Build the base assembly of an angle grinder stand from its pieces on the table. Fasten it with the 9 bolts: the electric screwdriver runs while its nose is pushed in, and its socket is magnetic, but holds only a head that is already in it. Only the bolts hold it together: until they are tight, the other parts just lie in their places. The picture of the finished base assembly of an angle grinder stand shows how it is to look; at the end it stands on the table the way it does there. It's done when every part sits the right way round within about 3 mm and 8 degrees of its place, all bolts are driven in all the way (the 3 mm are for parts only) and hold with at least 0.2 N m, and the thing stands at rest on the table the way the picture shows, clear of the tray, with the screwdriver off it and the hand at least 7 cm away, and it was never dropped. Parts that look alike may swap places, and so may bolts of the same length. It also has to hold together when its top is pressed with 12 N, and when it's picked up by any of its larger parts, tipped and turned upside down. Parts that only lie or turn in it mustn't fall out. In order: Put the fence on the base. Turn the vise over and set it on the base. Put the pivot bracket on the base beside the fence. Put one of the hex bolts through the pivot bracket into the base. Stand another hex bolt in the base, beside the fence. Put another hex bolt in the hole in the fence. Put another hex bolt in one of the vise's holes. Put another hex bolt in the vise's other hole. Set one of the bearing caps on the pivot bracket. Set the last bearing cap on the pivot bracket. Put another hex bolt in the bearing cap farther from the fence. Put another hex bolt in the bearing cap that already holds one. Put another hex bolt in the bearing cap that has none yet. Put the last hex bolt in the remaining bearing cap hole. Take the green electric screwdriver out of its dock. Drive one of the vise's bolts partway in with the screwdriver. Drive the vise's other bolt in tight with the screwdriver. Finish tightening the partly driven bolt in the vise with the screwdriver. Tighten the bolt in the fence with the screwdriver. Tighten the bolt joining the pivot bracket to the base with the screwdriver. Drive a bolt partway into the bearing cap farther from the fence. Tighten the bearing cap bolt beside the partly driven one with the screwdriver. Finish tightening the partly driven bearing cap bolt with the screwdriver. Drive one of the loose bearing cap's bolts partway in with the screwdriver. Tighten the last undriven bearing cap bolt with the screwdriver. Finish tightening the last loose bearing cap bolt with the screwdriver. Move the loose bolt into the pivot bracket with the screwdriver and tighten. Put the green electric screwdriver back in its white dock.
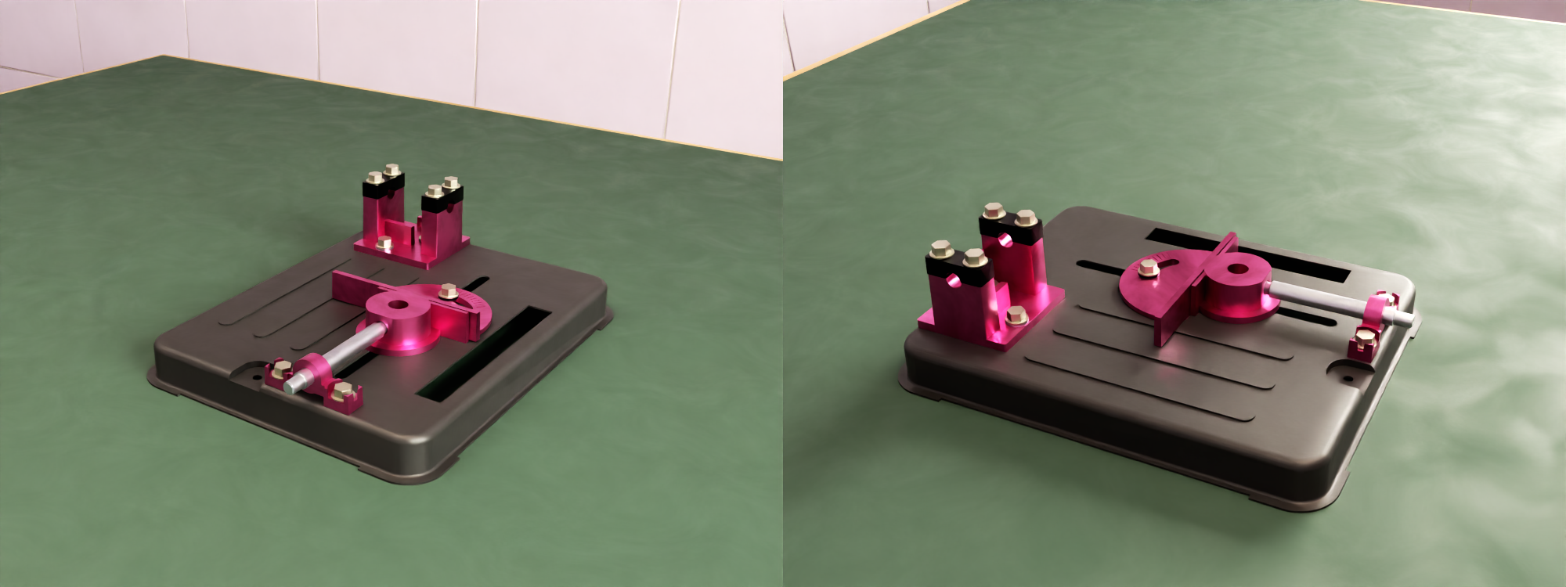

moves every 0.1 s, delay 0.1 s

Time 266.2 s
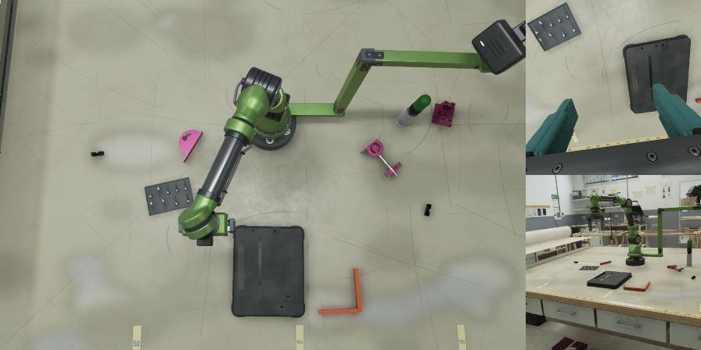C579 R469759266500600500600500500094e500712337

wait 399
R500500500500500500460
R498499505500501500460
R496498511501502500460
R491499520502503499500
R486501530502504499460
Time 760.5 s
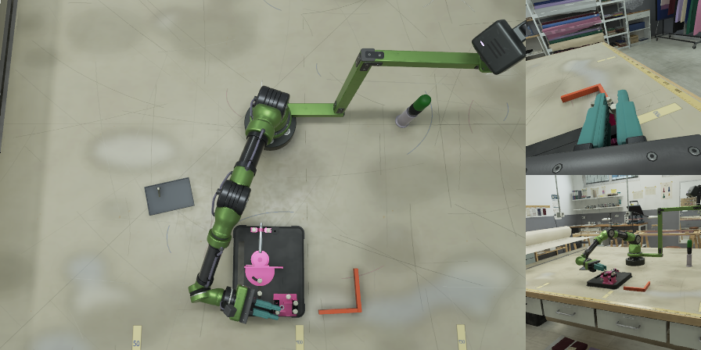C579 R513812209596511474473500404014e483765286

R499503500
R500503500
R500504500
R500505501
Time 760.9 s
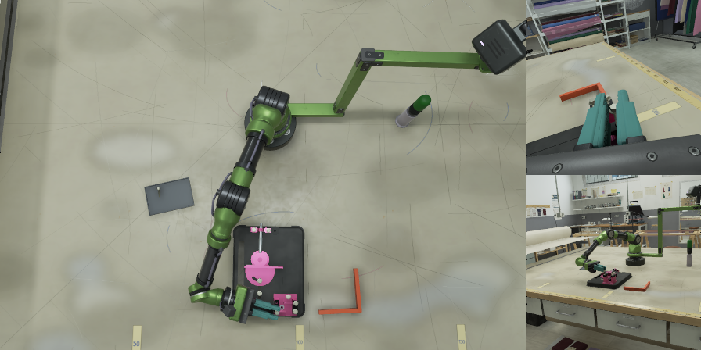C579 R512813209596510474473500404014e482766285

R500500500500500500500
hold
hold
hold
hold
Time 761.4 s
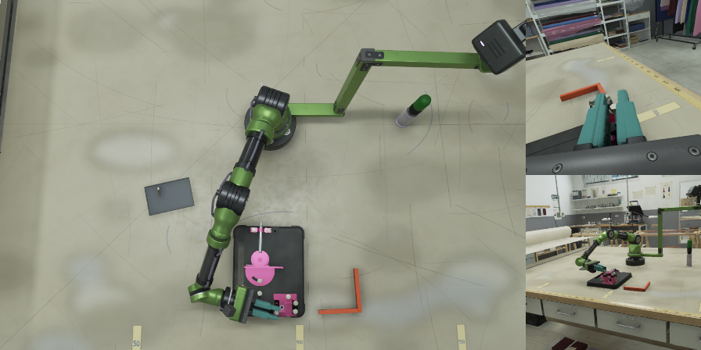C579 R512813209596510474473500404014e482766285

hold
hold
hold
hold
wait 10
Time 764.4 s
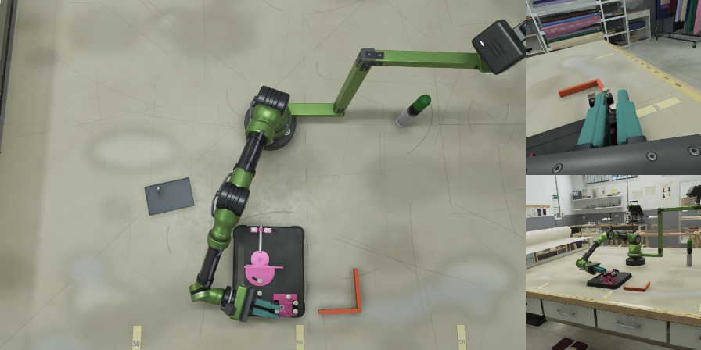C579 R512816209596511474473500404014e482768285

hold
hold
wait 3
Re488501504
hold
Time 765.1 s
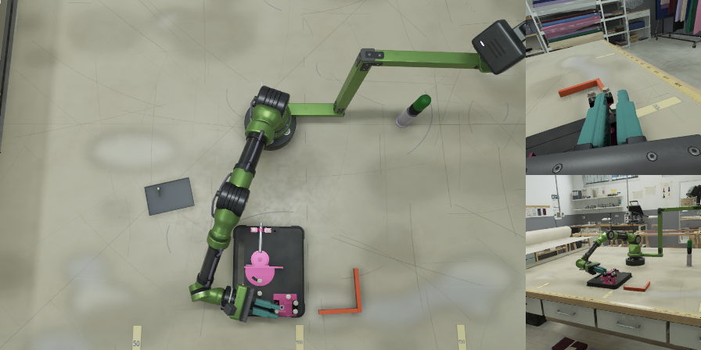C579 R513816209596511474474500404014e480768286

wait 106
R500500500500500500515
R500500500500500500505
hold
hold
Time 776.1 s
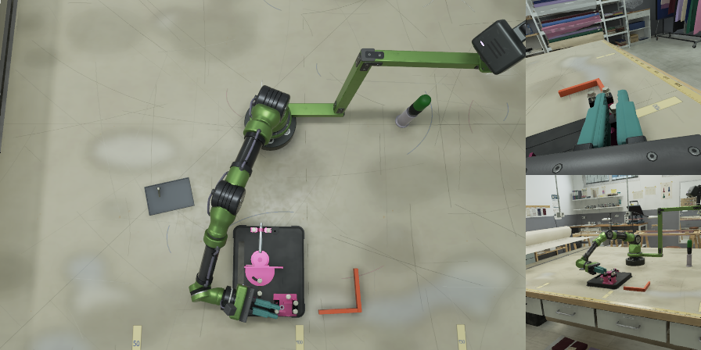C579 R512816209596511474474499404014e479768286

hold
hold
hold
hold
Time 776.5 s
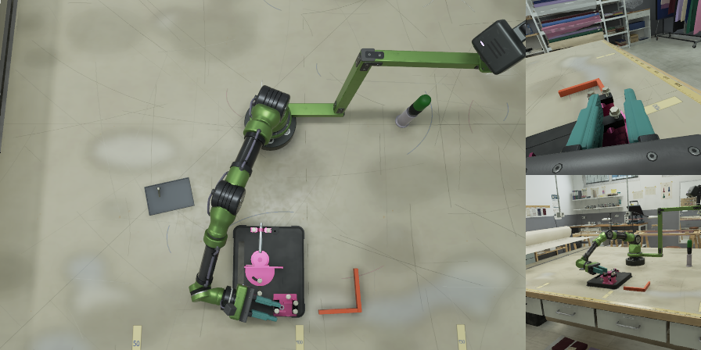C579 R512816209596511474474499404029e479768286

hold
hold
R499499500
R496496502
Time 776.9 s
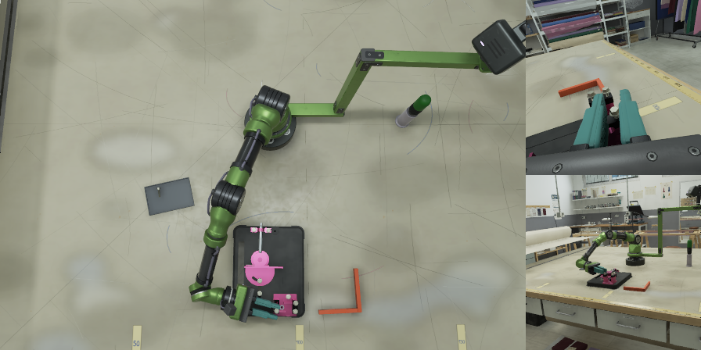C579 R512816209596511474474500404019e479768286

R490493506502501502500
R483491511504502503500
R476490518505504505513
R472491525507505507500
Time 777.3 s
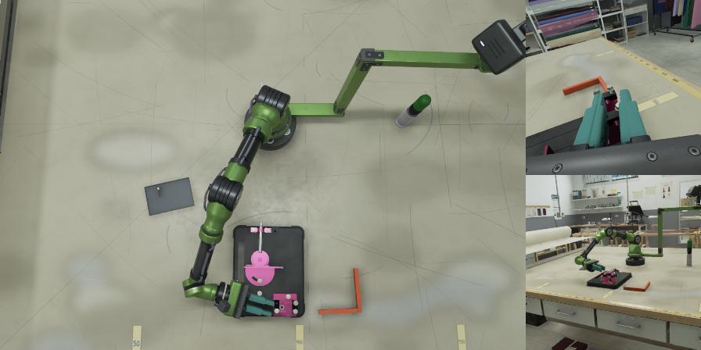C579 R507813213595515472471502404019e478763288

R468493532509507509500
R465496537510508510500
R462498538511509510500
R462500538511509509500
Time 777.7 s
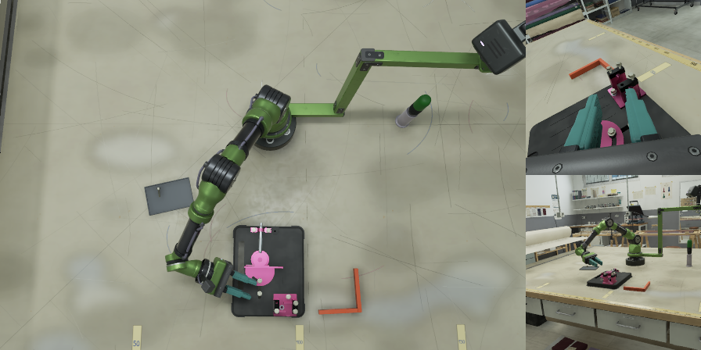C579 R490810229586534463457511410032e476743300

R463502538510510509500
R464504539509511509500
R463504540509511509500
R461502540508512508500
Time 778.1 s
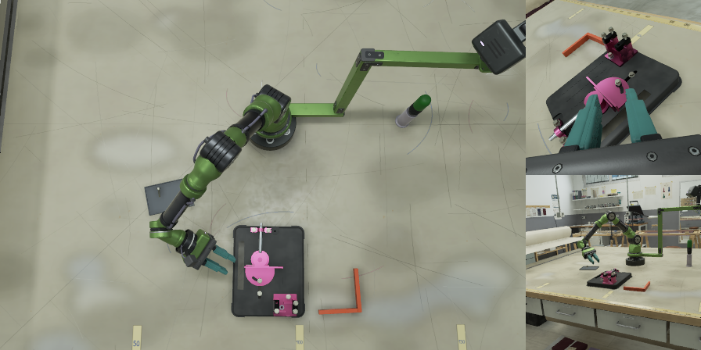C579 R476811244575549456443516420032e477734308

R461502541507513508500
R463504542507513508500
R463505542507513507500
R462504541506514507500
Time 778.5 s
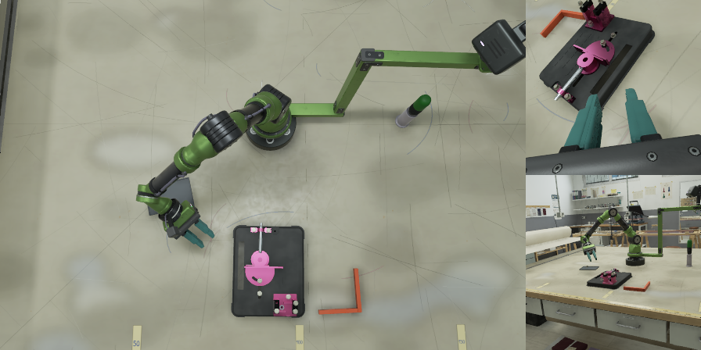C579 R457812265557563448424516437032e478725320

R461504541504515507500
R460505541503515506500
R460507541503515506500
R461511541503515506500
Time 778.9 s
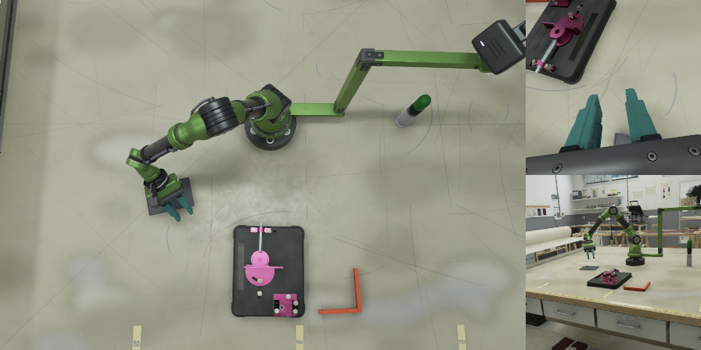C579 R441814281540570441412512454032e476723325

R463514538501516506500
R465516535500516506500
R469519529500515505500
R474522521500513504500
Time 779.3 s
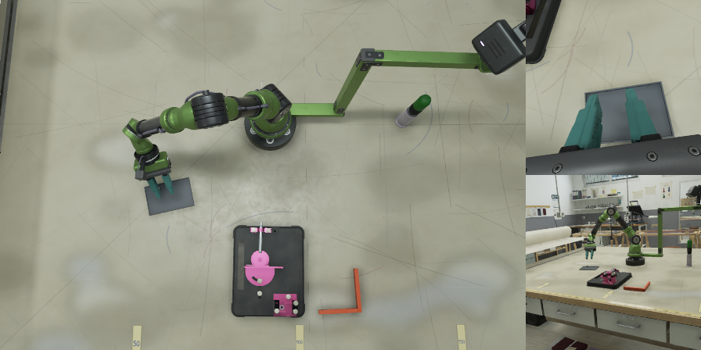C579 R424822299516574434402503480032e469725329

R480522513499510503500
R487519507499507502500
R494512502500504501500
R498505500
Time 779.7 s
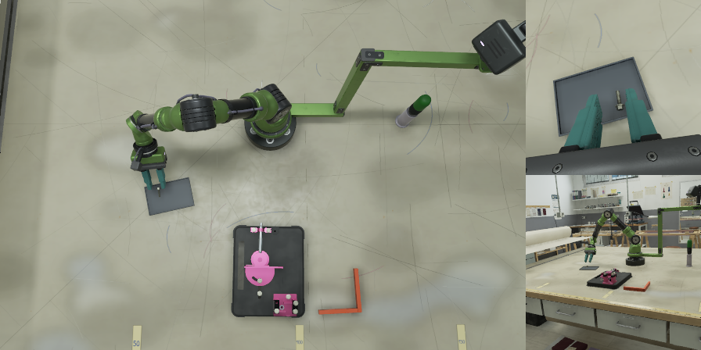C579 R418829302507573432400501490032e464729328

hold
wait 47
R500501500500500500487
R499503499
R498506497500501500500
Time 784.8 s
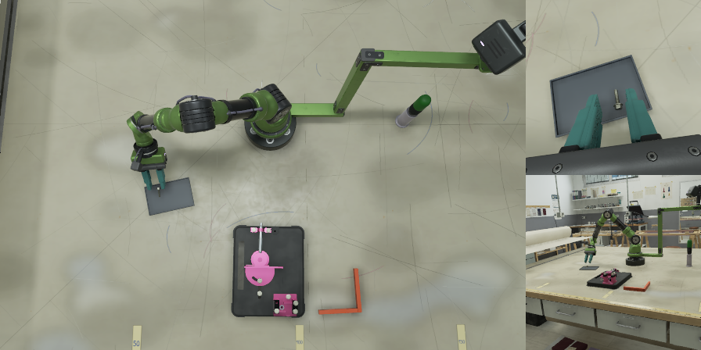C579 R418830302506573432400500491032e463730328

R498509496
R499511495
R499512496500501501500
R499511497
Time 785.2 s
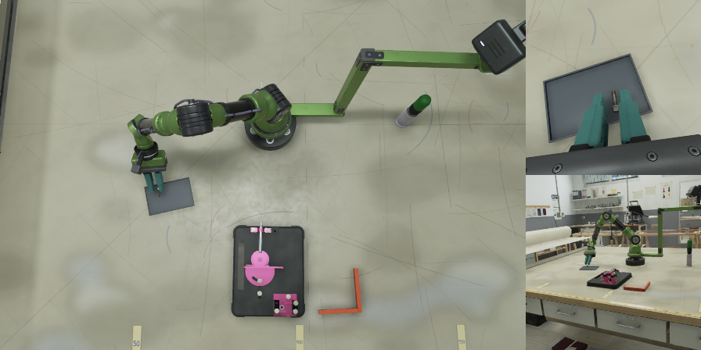C579 R417834300506573432400500492019e461733326

R500508498
R500504499
hold
hold
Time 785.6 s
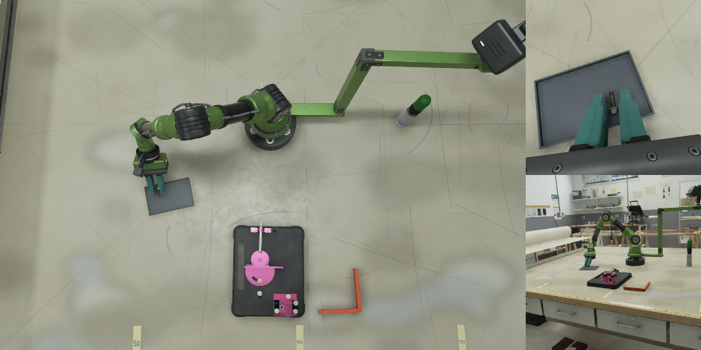C579 R417837300505573432400500492019e460734325

R500500500500500500481
hold
hold
hold
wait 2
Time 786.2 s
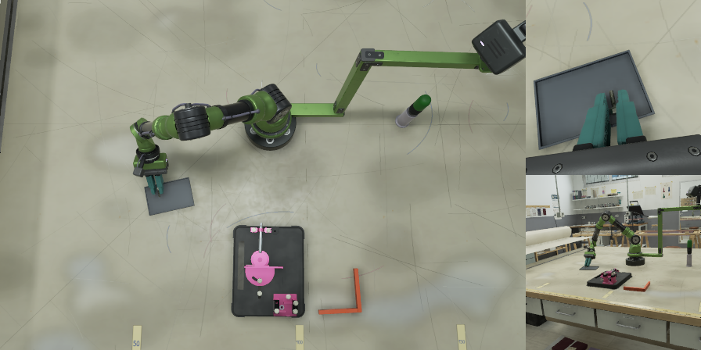C579 R417837300505573432400500493014e460734325

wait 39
R500498500
R500495499500499500500
R502489497500496502500
R505482495500492506500
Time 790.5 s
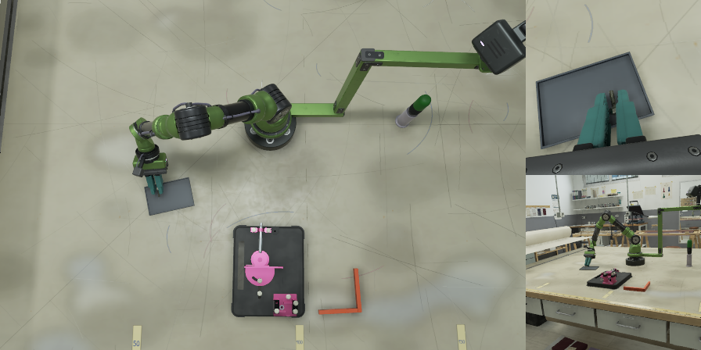C579 R417835299506573432401498490014e461733325

R509477492500486510500
R514475487500480514500
R519476482499476517500
R525478478499474519500
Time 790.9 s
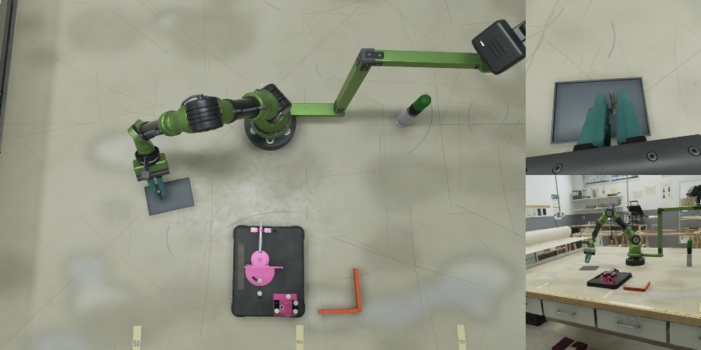C579 R422826295508575434407482468014e468727327

R529482476499472520500
R530485475499471519500
R531487473498471519500
R531489471497471519500
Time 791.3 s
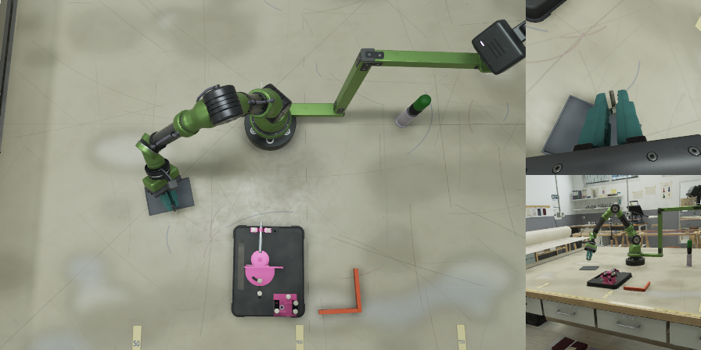C579 R434818284514577437438457434014e479719330

R531490471496471518500
R532490472496471518500
R532492472496471518500
R532494471496471517500
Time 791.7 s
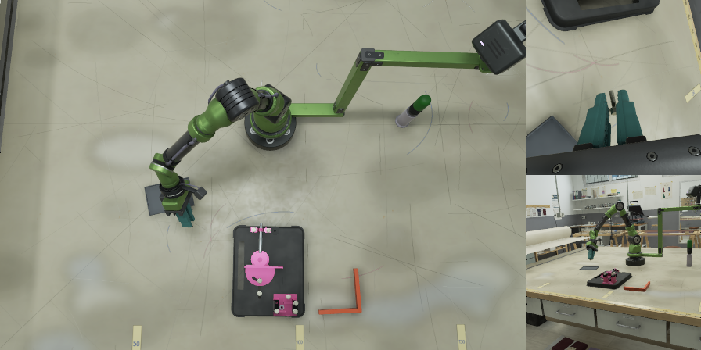C579 R448814271519578440487442420014e487716332

R532495471495471517500
R533495472494471517500
R533496471493470517500
R534497470493470516500
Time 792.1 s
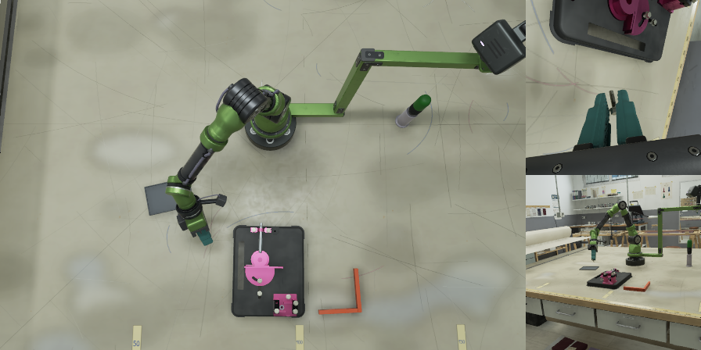C579 R463811259524579444538439431014e491715332

R533497470493471515500
R530498470493471516500
R530498471492470516500
R531498472491470515500
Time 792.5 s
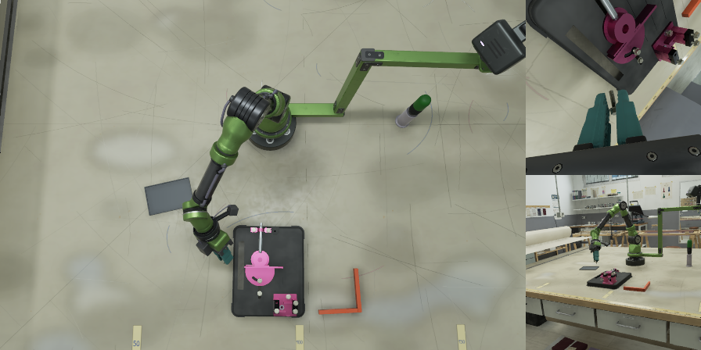C579 R478810244530580448581450470014e493717326

R532499473491470514500
R534500473491470514500
R533501472490471514500
R531501472489471513500
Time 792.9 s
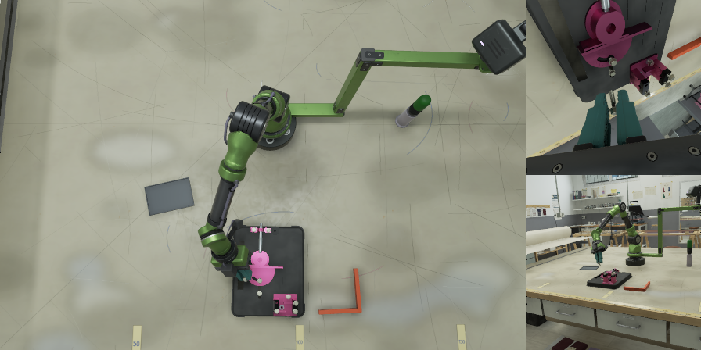C579 R491810233535580452593466511014e494719321

R530503473489471513500
R531505474489471512500
R527506478490475511500
R520507482492480509500e504511484
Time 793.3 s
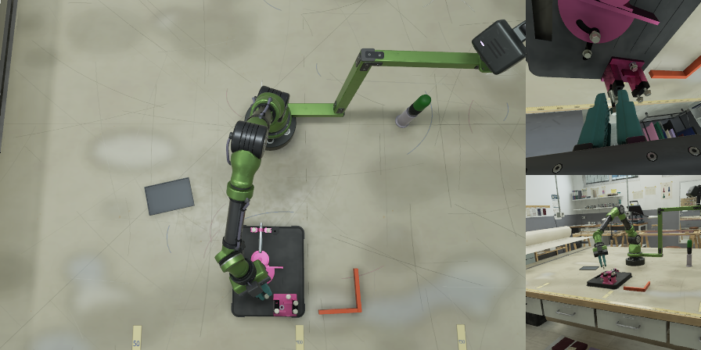C579 R505812221540580456583489555014e493724313

R514507487494486506500
R508506493496492503500
R503504497498497501500
hold
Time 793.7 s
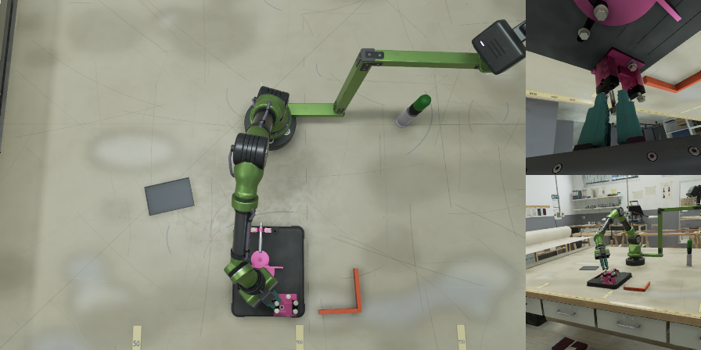C579 R510815216542580457571500570014e494728307

R500500500500500500500
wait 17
R500501500501500499500
R500502500502500497500
R500502500503500496500
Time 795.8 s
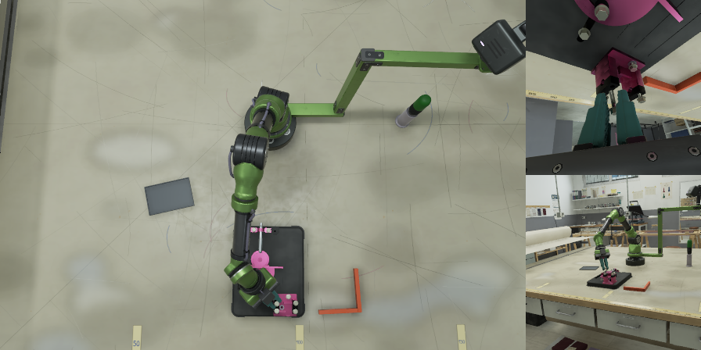C579 R510815216543580458571498570014e493729306

R501503501503500497500
R500504501502500498500
R500504500501500498500
R500503500
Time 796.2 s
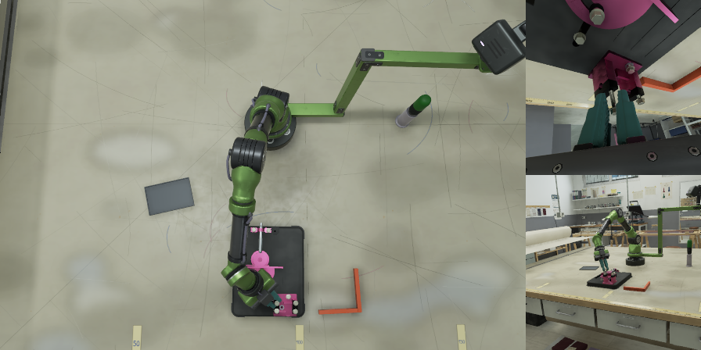C579 R510817217546580461571493570014e493730305

R500503500
R500504500
R500505500
R500504500
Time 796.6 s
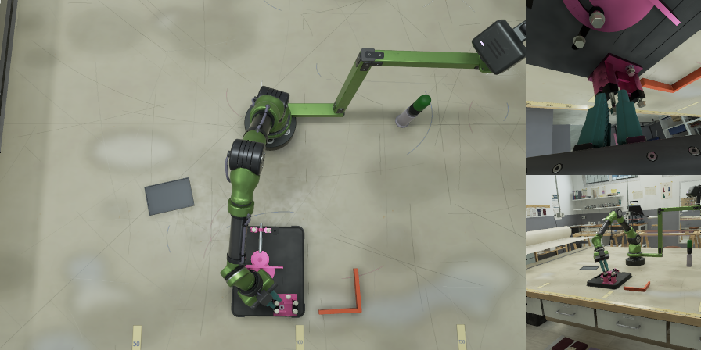C579 R510818216547579461571492570014e492732304

R500503499
R500503499
R500502500
R500502500
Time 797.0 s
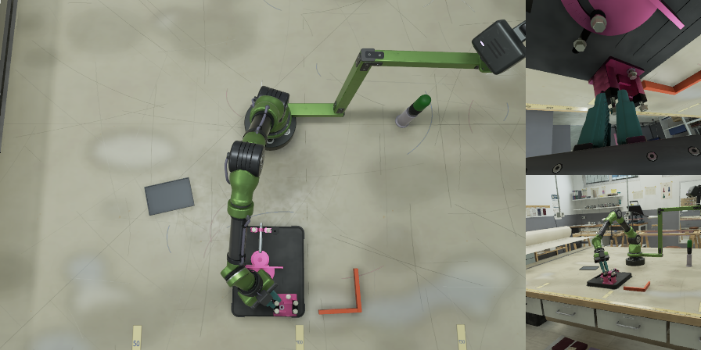C579 R510820216547579461571492570014e492732303

R500501500
hold
hold
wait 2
Re487502502
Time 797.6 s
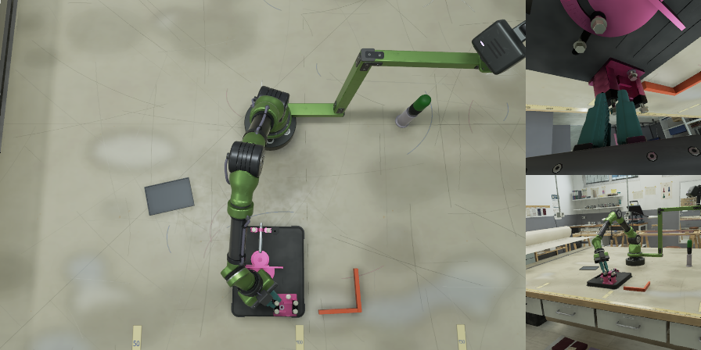C579 R510820216547579461571492570014e492732303

hold
hold
hold
hold
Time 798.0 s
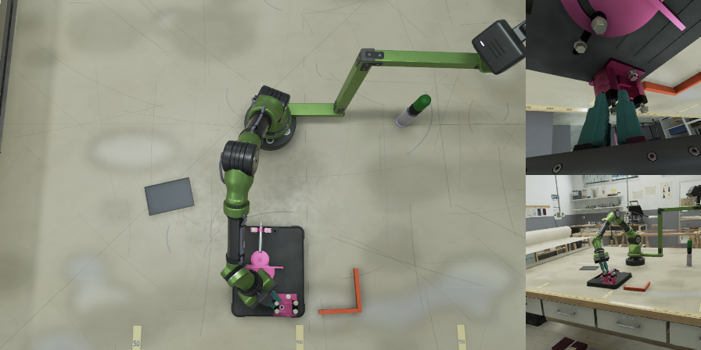C579 R510820216547579461571492570014e488733304

hold
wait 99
R500500500500500500515
R500500500500500500505
hold
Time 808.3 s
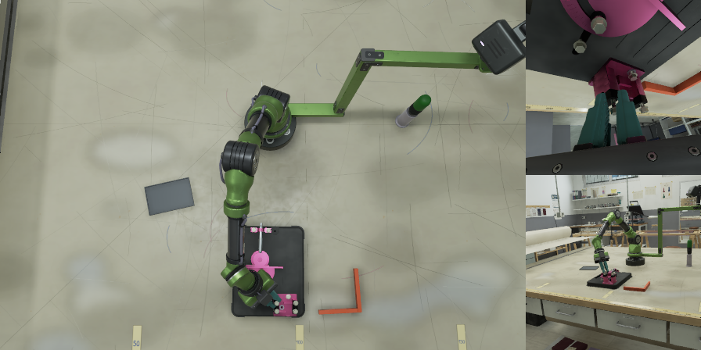C579 R510820216547579461571492570014e488733304

hold
R500499500
R499496501
R499491502501500500500
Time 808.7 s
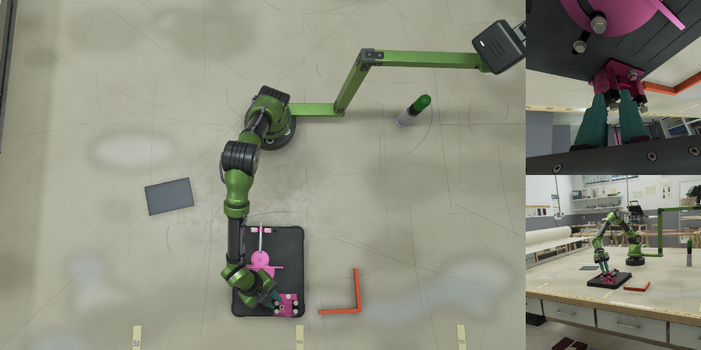C579 R510820216547579461571492570019e488733304

R502484505503502499500
R508478509506503498540
R516476516509504497540
R524475521512506496540
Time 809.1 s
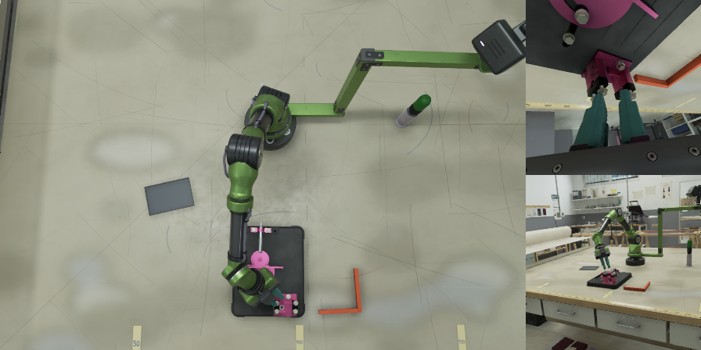C579 R513812219548581465573486567019e491729307

R533478525514508495540
R540482528516508495540
R541485530516508495534
R542488532516508496500
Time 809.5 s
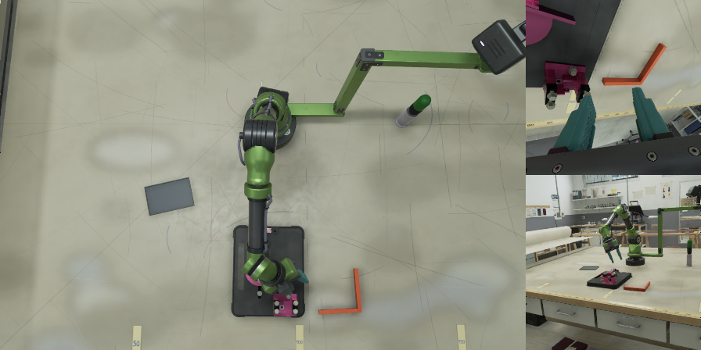C579 R530802233550584478579466551061e501721316

R541492534517508496500
R540494535517508496500
R539495536517508497500
R539495537517509498500
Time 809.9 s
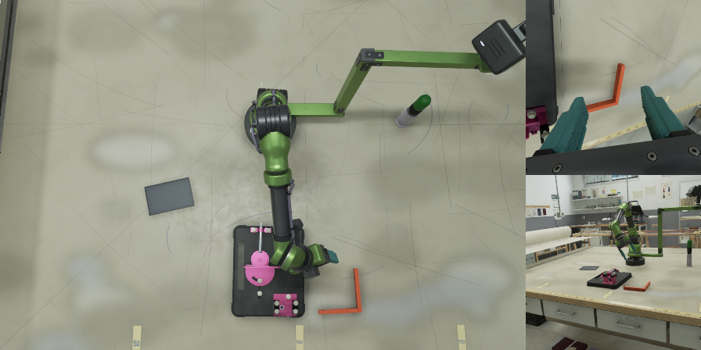C579 R546799246553585491582452532067e506718320

R538495538517509498500
R537496539517508498500
R537497539517508499500
R536498540516508499500
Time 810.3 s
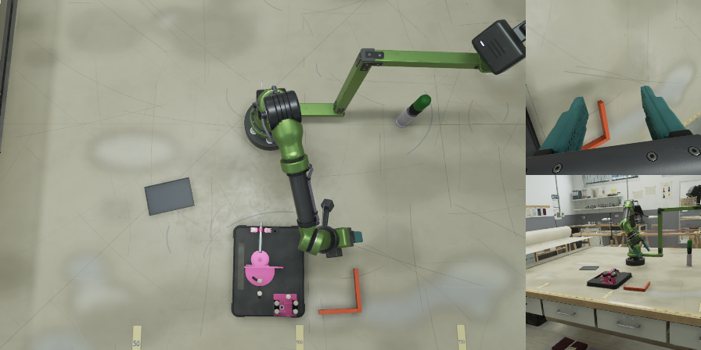C579 R562798263554584506583445508067e511715326

R535498541516508499500
R534498541517508500500
R533500543518508501500
R531501546517508501500
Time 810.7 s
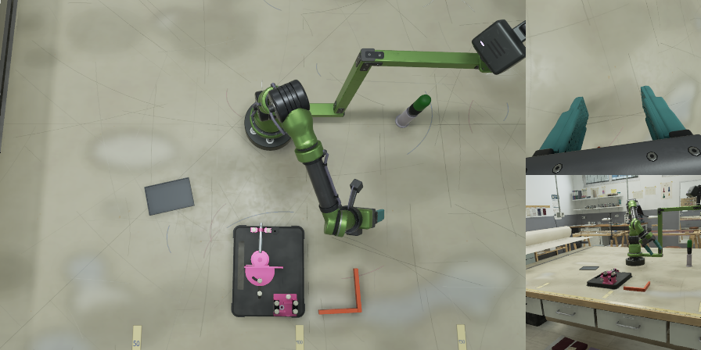C579 R578797281556580520583446483067e514714331

R527500547517508501500
R525499548517508501500
R522500548517507502500
R521501548517507503500
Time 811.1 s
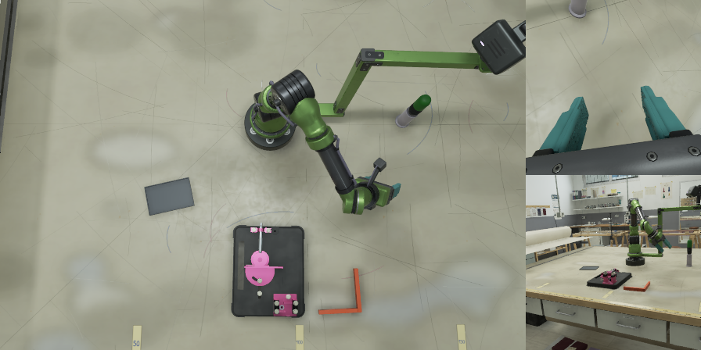C579 R590797302558575533580456460067e516713336

R521500548517507503500
R522500549517506503500
R520502550517506504500
R519505551517506504500
